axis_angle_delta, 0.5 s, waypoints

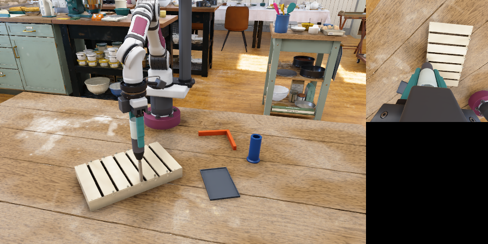R 476 78 954, 1 -1 -100, -72 -69 0, 35. Camera 1113 360 1376, -86 -20 -47, -23 97 0

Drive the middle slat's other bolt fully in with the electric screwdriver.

position: -0.1 -0.1 -0.6; rotation: -0.97 -0.17 -0.17 0.1; gripper: 0.1
